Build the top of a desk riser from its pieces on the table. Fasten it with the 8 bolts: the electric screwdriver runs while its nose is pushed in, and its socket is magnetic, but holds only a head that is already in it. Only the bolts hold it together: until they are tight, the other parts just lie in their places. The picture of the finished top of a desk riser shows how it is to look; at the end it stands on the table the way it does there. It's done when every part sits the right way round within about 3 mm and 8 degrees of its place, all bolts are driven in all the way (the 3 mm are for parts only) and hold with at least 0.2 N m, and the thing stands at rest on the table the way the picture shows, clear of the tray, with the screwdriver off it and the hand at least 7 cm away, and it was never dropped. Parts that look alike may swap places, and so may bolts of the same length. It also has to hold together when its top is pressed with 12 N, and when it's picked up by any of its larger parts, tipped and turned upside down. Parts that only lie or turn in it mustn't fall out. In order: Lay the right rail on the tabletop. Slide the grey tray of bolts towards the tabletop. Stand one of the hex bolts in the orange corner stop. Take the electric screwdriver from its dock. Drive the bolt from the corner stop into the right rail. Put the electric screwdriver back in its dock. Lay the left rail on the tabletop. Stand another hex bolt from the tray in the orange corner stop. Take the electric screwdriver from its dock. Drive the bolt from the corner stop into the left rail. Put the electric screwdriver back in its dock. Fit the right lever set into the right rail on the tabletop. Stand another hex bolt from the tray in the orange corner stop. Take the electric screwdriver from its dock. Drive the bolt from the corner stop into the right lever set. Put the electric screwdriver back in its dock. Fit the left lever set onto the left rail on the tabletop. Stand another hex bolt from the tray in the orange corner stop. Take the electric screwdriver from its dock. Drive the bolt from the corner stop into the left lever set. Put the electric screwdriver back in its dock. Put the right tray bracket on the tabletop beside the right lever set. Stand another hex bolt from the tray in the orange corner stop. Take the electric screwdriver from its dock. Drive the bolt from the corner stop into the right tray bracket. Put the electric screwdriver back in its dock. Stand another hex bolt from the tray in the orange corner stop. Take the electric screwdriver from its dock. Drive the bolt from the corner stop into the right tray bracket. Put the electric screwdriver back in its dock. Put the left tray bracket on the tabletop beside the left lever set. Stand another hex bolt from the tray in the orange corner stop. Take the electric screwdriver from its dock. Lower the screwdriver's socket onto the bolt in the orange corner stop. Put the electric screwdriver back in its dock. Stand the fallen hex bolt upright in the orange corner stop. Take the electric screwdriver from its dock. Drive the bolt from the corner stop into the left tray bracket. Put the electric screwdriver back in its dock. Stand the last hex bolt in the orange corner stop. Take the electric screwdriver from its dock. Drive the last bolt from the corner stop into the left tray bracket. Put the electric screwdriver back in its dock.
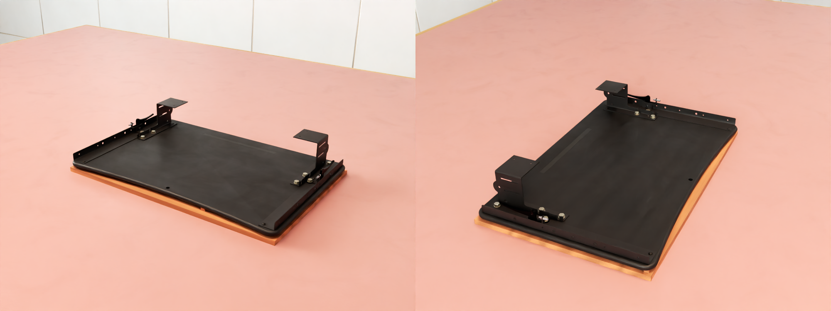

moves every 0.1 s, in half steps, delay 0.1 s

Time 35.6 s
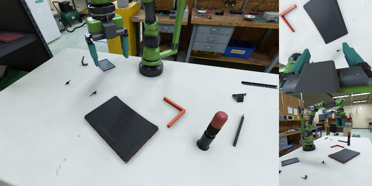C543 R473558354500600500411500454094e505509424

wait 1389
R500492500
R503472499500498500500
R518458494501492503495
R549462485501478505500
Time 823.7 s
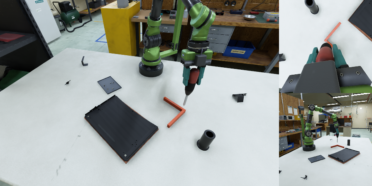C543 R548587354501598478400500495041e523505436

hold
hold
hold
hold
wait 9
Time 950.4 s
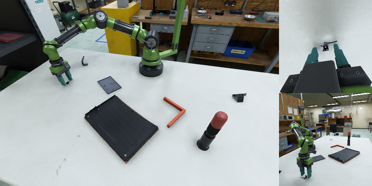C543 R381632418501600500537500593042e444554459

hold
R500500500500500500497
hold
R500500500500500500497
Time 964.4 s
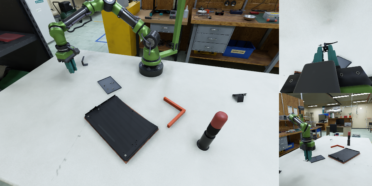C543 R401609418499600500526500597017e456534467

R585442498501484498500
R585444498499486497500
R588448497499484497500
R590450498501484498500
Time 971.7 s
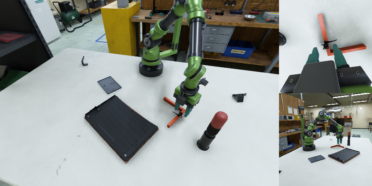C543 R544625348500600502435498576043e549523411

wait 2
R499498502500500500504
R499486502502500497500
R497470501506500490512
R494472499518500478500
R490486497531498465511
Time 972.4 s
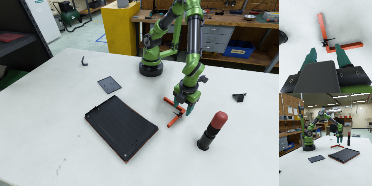C543 R544620349506600506434499575055e547522411

R489496495535498458500
R489500495534498455510
R490500497533498454500
R490500497533500454505
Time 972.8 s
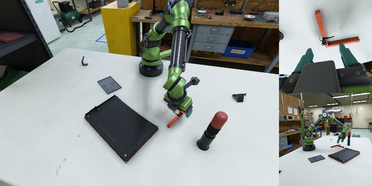C543 R542619348536588531433501574076e535528398

R489500495533500454500
R488502497531500453500
R491508499529500457500
R497516501525500463500
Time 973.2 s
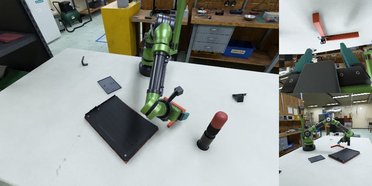C543 R539620347562561550434506575081e520542384

R503520502515500476500
R507522504
R507516504501500498500
hold
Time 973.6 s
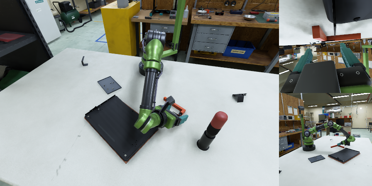C543 R540624347570546555435509575081e512553379

hold
hold
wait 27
R500502500500500500494
R501508503
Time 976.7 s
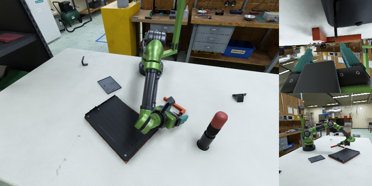C543 R540624348570546555435509575081e513553379

R502514504
R504516505502500501494
R504514505
R503512502500500500493
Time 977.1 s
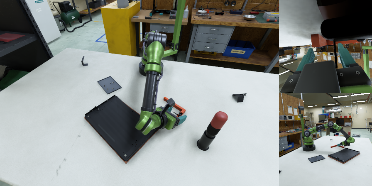C543 R540627348569546555435508575069e513554378

R503512502
hold
R502502501500500500494
R500500500
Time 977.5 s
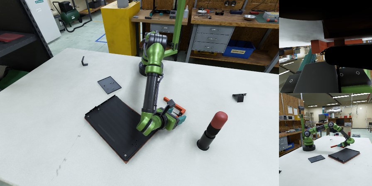C543 R541629349569546555435508575056e514555378

R500500500500500500494
hold
R500500500500500500494
hold
R500496500500500500494
R500484500
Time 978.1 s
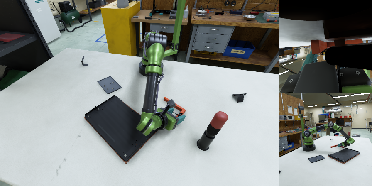C543 R541629349570546555435508575053e514555378

R500470500
R498468499
R500474500
R500486500500500500500
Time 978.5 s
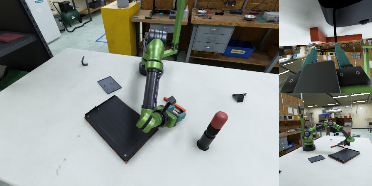C543 R541624349569546555435508575053e514552379

hold
R500500500
hold
Re472496504
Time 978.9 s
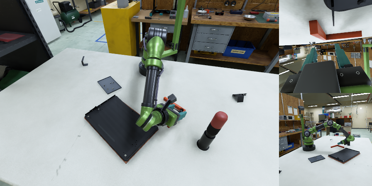C543 R541622349569546555435508575053e513551380

hold
hold
hold
hold
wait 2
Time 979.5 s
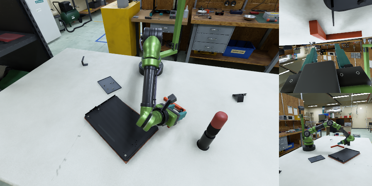C543 R541622349569546555435508575053e510550380

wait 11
R498498499498500499500
R491488492488498497500
R477476484473494495500
R464474474459488491500
R457478467446486488500
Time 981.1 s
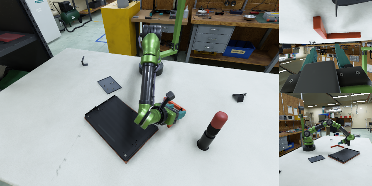C543 R539620347569550551434517573053e508547382

R452482464442484488500
R453482462441482490500
R451484461441482492500
R451488461440480494500
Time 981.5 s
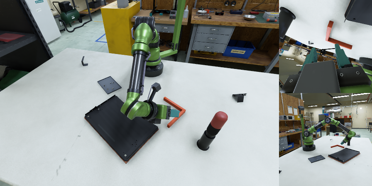C543 R529615339569563536429550549053e502541386

R451492461440478499500
R451496461442478502500
R451500461443476505500
R450502463443474510500
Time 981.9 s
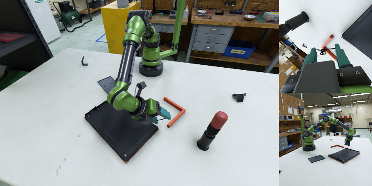C543 R518613330566573515425565510053e496537390

R450504463445472513500
R451508461446472516500
R449512460448470520500
R451512461450470524500
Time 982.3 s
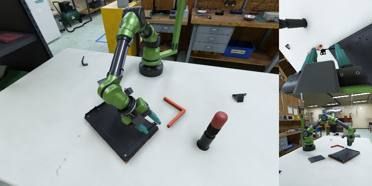C543 R507614322558582495422553467053e492535393

R449516460452468525500
R451520461454468526500e489502503
R455524466459474524500e496502500
R466526472466478521500e499504497
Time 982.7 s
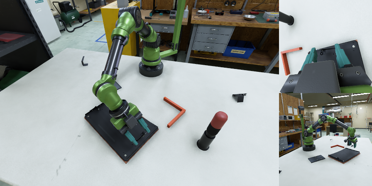C543 R496618313546586477428521434053e489536394

R477528484477486514500e504506493
R491528495491494506500
R498518499
R500506500500500500500
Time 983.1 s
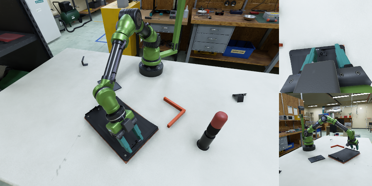C543 R491624309540586467435501424053e489537393

hold
hold
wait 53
R500502500
R498508499
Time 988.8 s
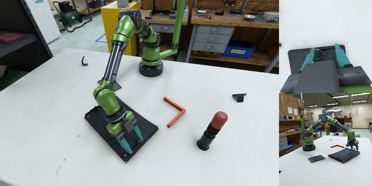C543 R491625309540586467435501424053e489538393

R499512497498498499500
R501512498
R500510500
hold
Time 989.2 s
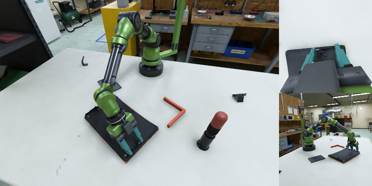C543 R490627309540585466435500424053e488539392

hold
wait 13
R503500499499500502500
R503500499498500503500
R501502498
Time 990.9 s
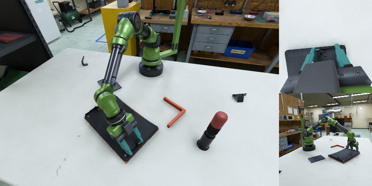C543 R491628309540585466435500424053e488539392

R500504500
R500504500
hold
R501502498
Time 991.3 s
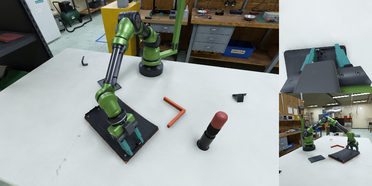C543 R491628309539585466435499424053e488539392

hold
R500502500
hold
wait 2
Re485502505
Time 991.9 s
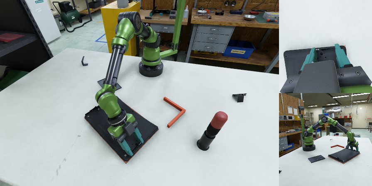C543 R491628308539585466435499424053e488539392

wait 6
R500500500500500500514
R500500500500500500507
hold
hold
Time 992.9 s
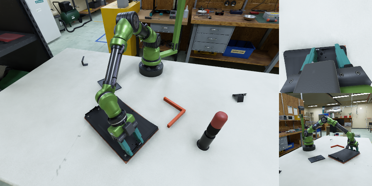C543 R491629309539585466435499424053e486539393

hold
hold
hold
R500492500
R499484502
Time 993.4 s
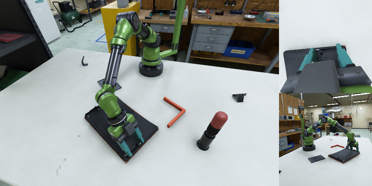C543 R491629309539585466435499424060e486539393

R496482502
R496484502
R497488501
hold
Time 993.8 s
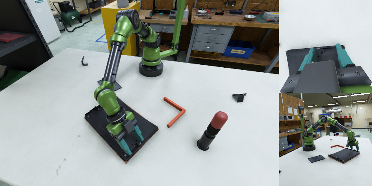C543 R490625309539585466435499424060e487538394

R500500500
hold
Re491502504
hold
hold
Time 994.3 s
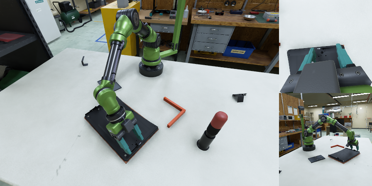C543 R490625309539585466435499424060e486537394

hold
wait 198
R499494502
R495478509501500503500e514482508
R487468525502504504495e527464517
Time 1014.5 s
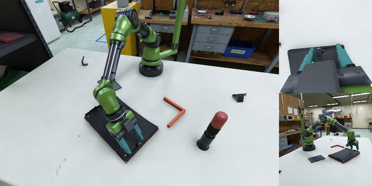C543 R490624309539586466435499424060e486537395

R476472551506510506500e532450529
R466482575508514510490
R460486586509516512500e529444545
R457488591510516511487
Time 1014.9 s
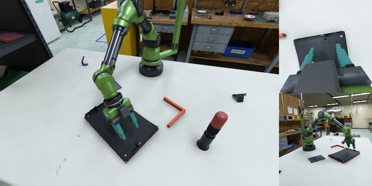C543 R484618322531589467429498429051e491527401

R460490593510516511500
R459494594512516512494
R460500593513516510500
R458504592514516508495
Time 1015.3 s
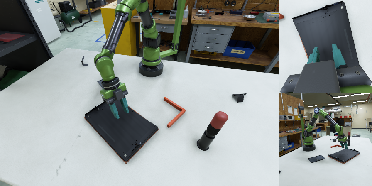C543 R475616342519593470421496438039e496517412

R458506589514516508500
R457508591515516509495e515484525
R456508592515516509500e519486519
R458508592515514507494
